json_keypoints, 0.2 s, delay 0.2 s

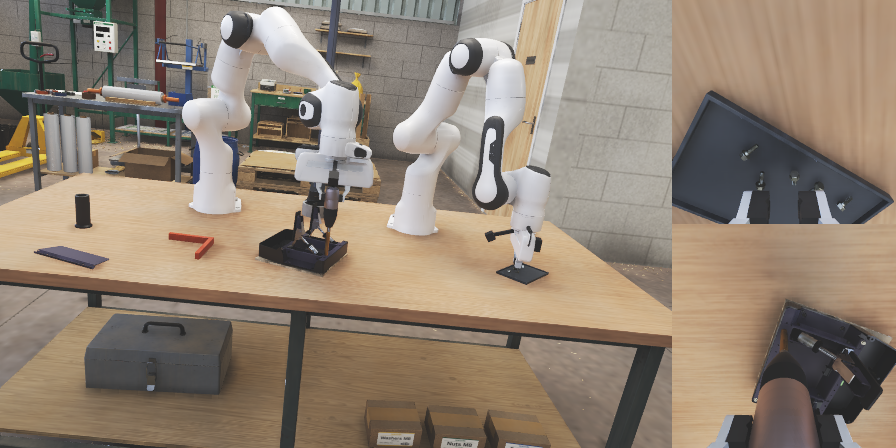R 532 53 212, 1 0 -100, -1 -100 0, 37. L 387 629 33, 0 0 -100, -98 20 0, 17. Camera 1781 46 527, -95 2 -30, -1 99 10
{"right": {"points": [530.3, 53.1, 331.9, 532.3, 81.9, 212.0, 531.5, 24.9, 211.9]}, "left": {"points": [387.2, 628.0, 152.8, 369.1, 632.3, 32.8, 405.2, 624.8, 32.8]}}

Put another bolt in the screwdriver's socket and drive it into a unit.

{"right": {"points": [530.5, 53.3, 331.9, 532.2, 76.9, 211.9, 531.5, 29.7, 211.9]}, "left": {"points": [387.4, 628.7, 150.9, 373.2, 640.6, 30.9, 400.8, 616.2, 30.8]}}
